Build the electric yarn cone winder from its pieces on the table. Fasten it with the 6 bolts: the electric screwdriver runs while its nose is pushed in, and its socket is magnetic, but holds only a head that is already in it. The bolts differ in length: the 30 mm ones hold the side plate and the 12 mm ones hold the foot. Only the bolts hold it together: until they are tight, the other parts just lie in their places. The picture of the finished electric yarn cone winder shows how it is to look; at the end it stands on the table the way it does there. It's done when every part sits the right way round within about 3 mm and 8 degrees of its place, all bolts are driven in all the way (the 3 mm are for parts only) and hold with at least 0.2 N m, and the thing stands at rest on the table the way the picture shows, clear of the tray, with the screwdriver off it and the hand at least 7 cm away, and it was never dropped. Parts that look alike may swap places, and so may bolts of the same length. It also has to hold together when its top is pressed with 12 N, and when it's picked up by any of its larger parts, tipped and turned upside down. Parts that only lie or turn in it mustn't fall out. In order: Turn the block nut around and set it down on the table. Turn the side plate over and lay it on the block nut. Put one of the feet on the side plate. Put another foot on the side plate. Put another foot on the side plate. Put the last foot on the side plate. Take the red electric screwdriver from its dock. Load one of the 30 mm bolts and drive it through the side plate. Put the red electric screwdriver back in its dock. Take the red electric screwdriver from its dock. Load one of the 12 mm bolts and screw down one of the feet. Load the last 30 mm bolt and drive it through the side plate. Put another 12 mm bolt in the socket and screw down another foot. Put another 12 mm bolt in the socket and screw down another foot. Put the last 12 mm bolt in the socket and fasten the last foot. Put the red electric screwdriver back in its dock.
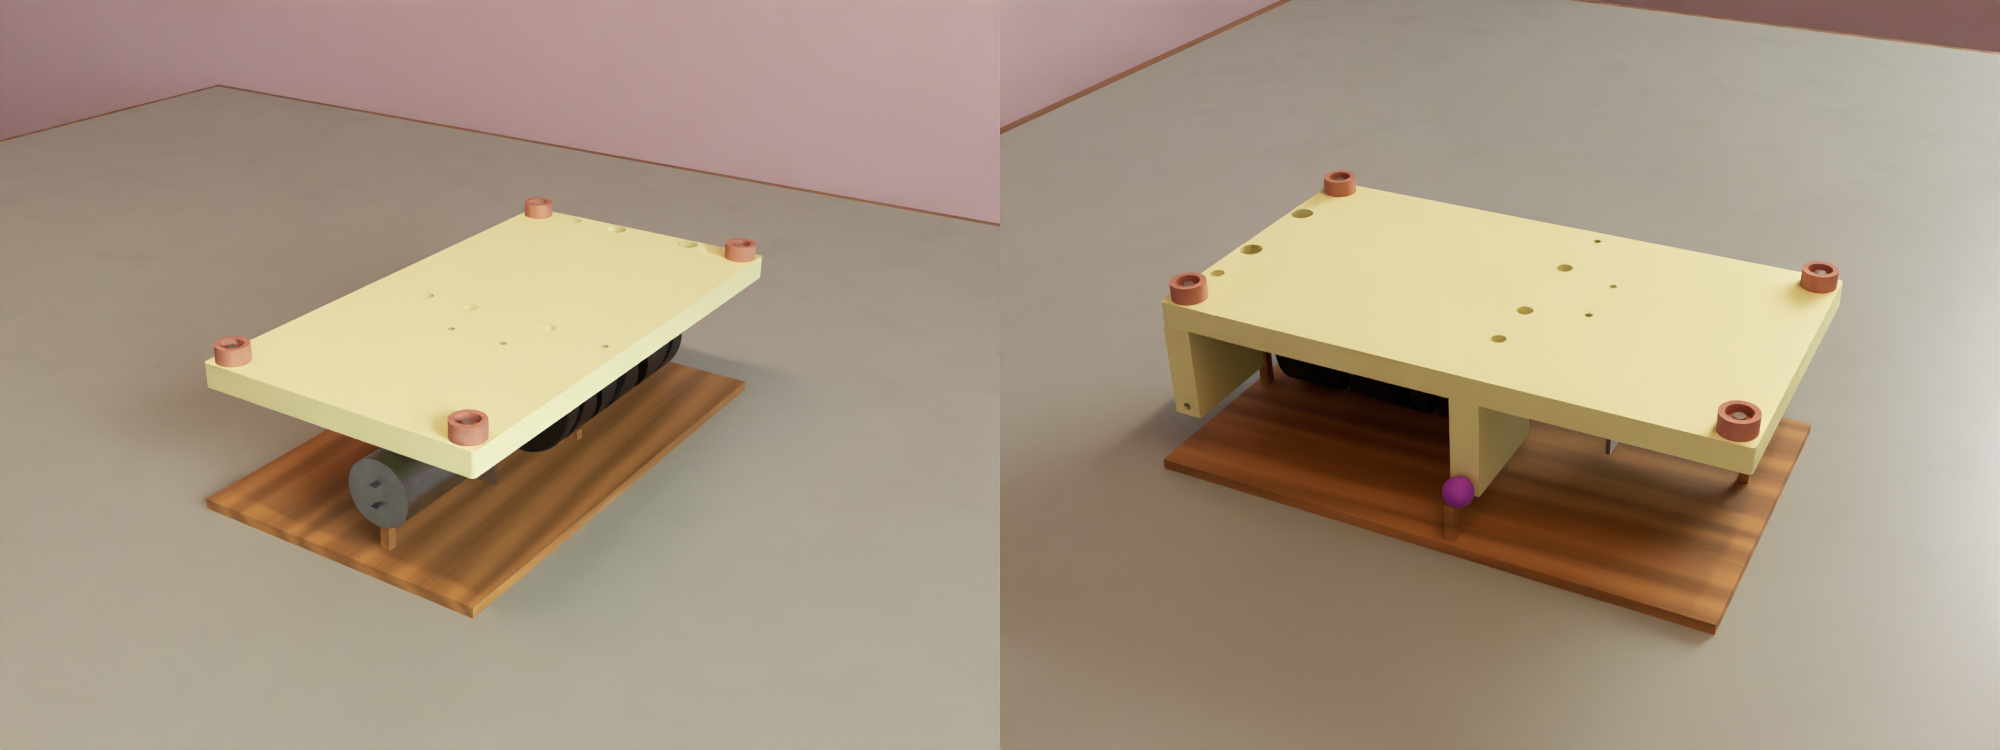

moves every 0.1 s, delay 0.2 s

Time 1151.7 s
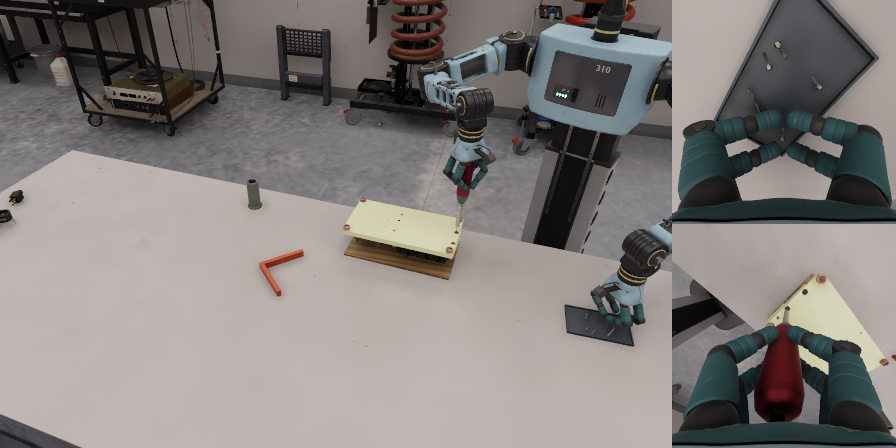C536 R582670526505600503409506458007t519487628i519511627m481511628r481488628e571628600 L668730464497600499469500595004t519510609i519490609m481490609r481510609e736646492

Ri502489495m503492496r502511495
Ri502489495m503492496r502511495
Ri502489495m502492497r502511495
Ri502489495m502492497r502511495
Ri502489495m502492497r502511495
Ri502489495m502492496r502511495
Ri502489495m502492496r502511495
Ri502489495m502492496r502511495
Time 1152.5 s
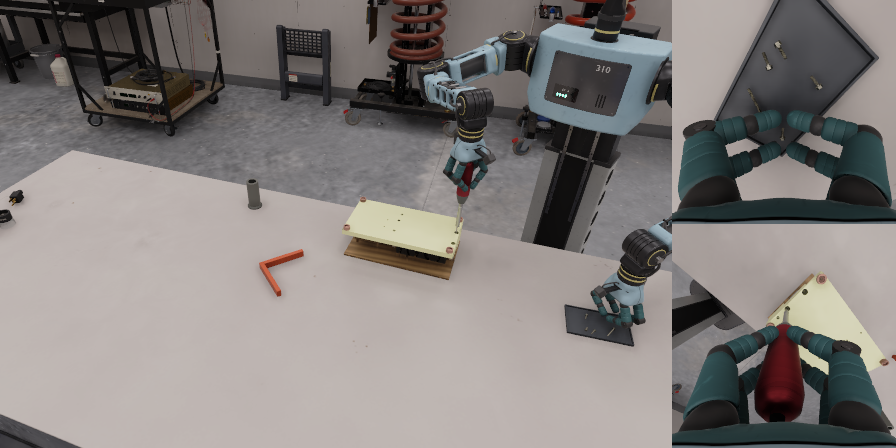C536 R582670526505600503409506458007t519487628i519511627m481511628r481488628e571628600 L668730464497600499469500595004t519510609i519490609m481490609r481510609e736646492

Ri502489495m502492496r502511495
Ri502489495m502492496r502511495
Ri502489495m502492497r502511495
Ri502489495m502492497r502511495
Ri502489495m502492497r502511495
Ri502489495m502492496r502511495
Ri502489495m502492496r502511495
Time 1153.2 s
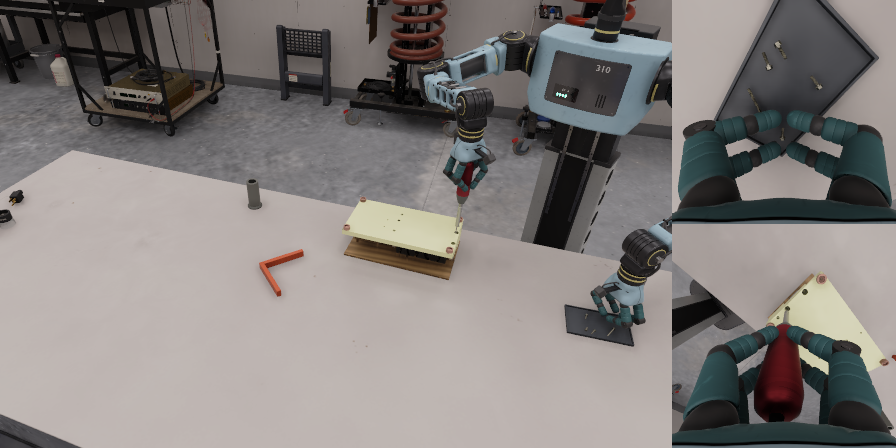C536 R582670526505600503409506458007t519487628i519511627m481511628r481488628e571628600 L668730464497600499469500595004t519510609i519490609m481490609r481510609e736646492

Ri502489495m502492496r502511495
Ri502489495m502492496r502511495
Ri502489495m502492497r502511495
Ri502489495m502492497r502511495
Ri502489495m502492497r502511495
Ri502489495m502492496r502510495
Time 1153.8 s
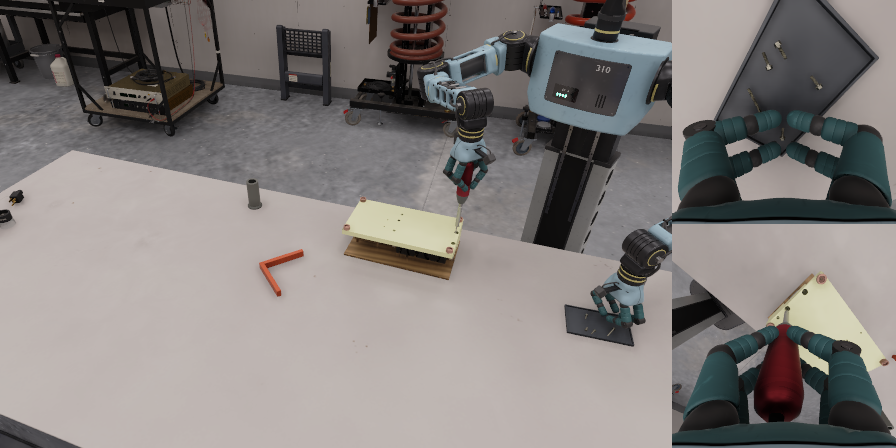C536 R582670526505600503409506458007t519487628i519511627m481511628r481488628e571628600 L668730464497600499469500595004t519510609i519490609m481490609r481510609e736646492

Ri502489495m502492496r502510495
Ri502489495m502492496r502510495
Ri502489495m502492496r502511495
Ri502489495m502492497r502511495
Ri502489495m502492497r502511495
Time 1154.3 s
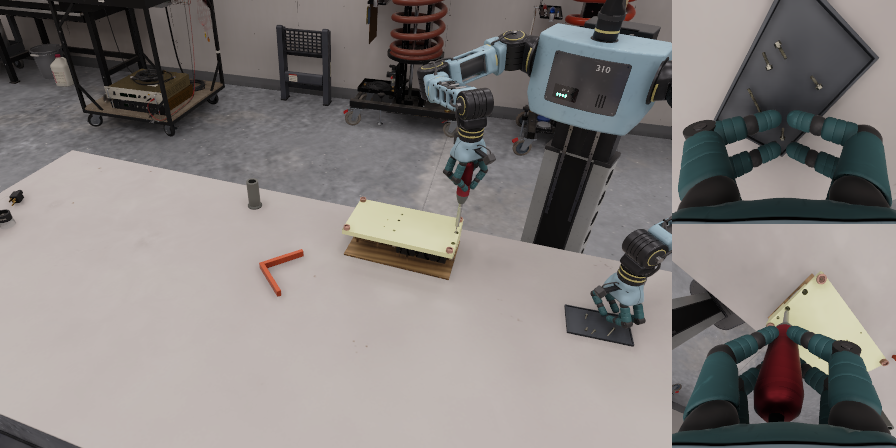C536 R582670526505600503409506458007t519487628i519511627m481511628r481488628e571628600 L668730464497600499469500595004t519510609i519490609m481490609r481510609e736646492

Ri502489495m502492497r502511495
Ri502489495m502492496r502511495
Ri502489495m502492496r502511495
Ri502489495m502492496r502511495
Ri502489495m502492497r502511496
Ri502489495m502492497r502511496
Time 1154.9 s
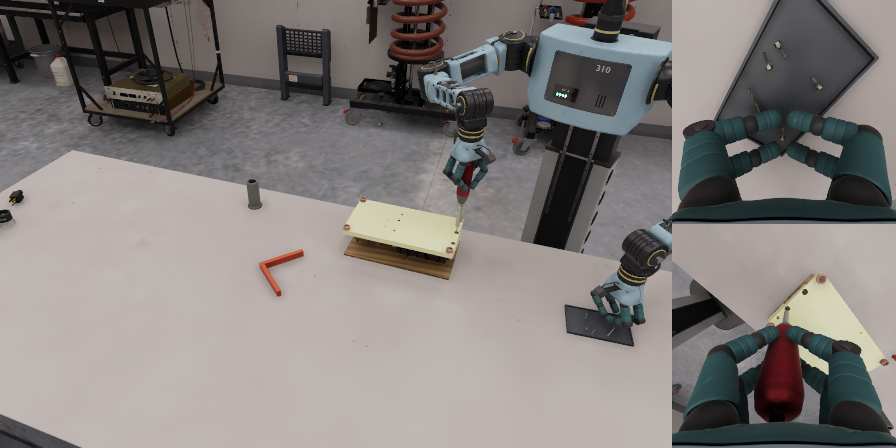C536 R582670526505600503409506458007t519487628i519511627m481511628r481488628e571628600 L668730464497600499469500595004t519510609i519490609m481490609r481510609e736646492

Ri502489495m502492497r502511495
Ri502489495m502492496r502511495
Ri502489495m502492496r502511495
Ri502489495m502492496r502511495
Ri502489495m502492496r502511495
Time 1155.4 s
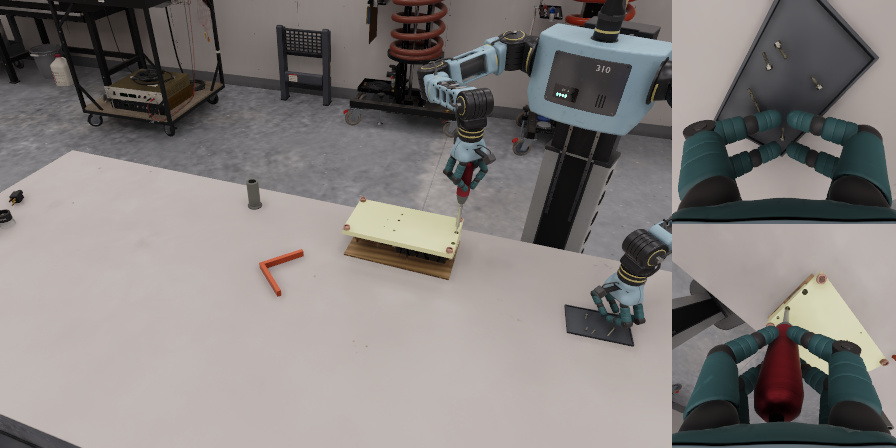C536 R582670526505600503409506458007t519487628i519511627m481511628r481488628e571628600 L668730464497600499469500595004t519510609i519490609m481490609r481510609e736646492

Ri502489495m502492496r502511495
Ri502489495m502492496r502511495
Ri502489495m502492496r502511495
Ri502489495m502492497r502511495
Ri502489495m502492497r502511495
Ri502489495m502492497r502511495
Ri502489495m502492496r502511495
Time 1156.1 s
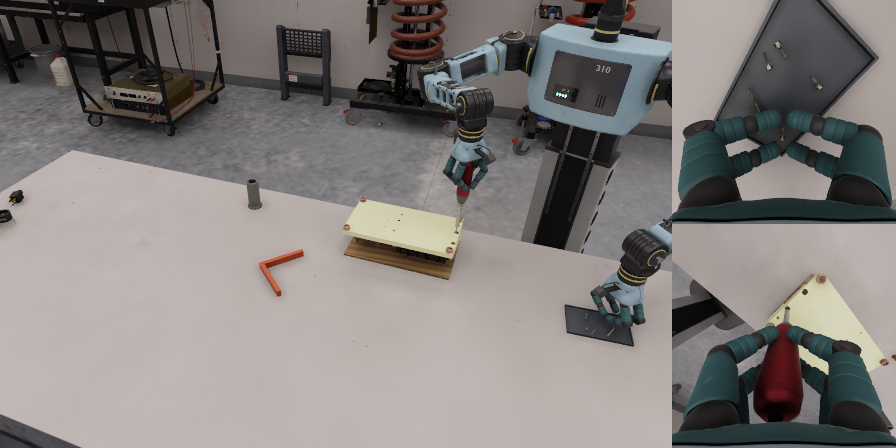C536 R582670526505600503409506458007t519487628i519511627m481511628r481488628e571628600 L668730464497600499469500595004t519510609i519490609m481490609r481510609e736646492

Ri502489495m502492496r502511495
Ri502489495m502492496r502511495
Ri502489495m502492496r502511495
Ri502489495m502492496r502511495
Ri502489495m502492496r502511495
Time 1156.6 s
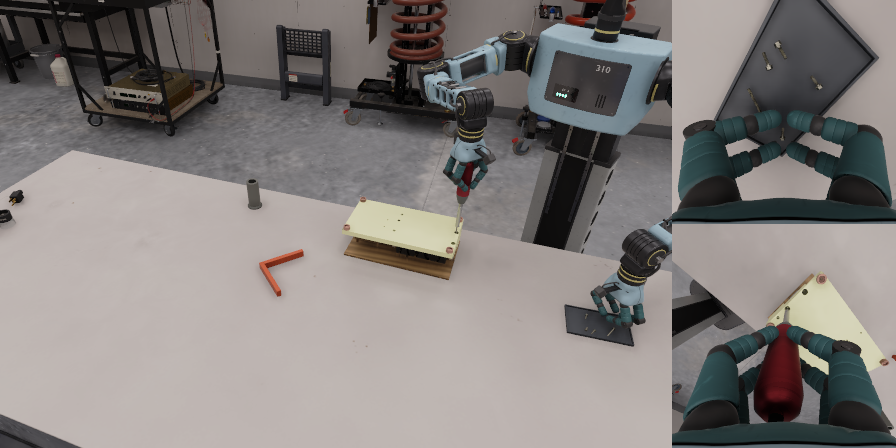C536 R582670526505600503409506458007t519487628i519511627m481511628r481488628e571628600 L668730464497600499469500595004t519510609i519490609m481490609r481510609e736646492

Ri502489495m502492496r502511495
Ri502489495m502492497r502511495
Ri502489495m502492497r502511495
Ri502489495m502492497r502511495
Ri502489495m502492496r502511495
Ri502489495m502492496r502511495
Ri502489495m502492496r502511495
Ri502489495m502492496r502511494
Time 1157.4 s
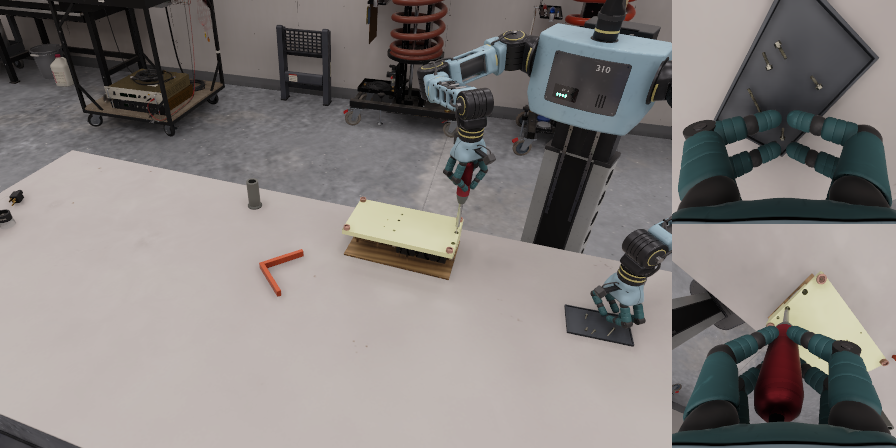C536 R582670526505600503409506458007t519487628i519511627m481511628r481488628e571628600 L668730464497600499469500595004t519510609i519490609m481490609r481510609e736646492

Ri502489495m502492496r502511494
Ri502489495m502492496r502511494
Ri502489495m502492496r502511495
Ri502489495m502492496r502511495
Ri502489495m502492497r502511495
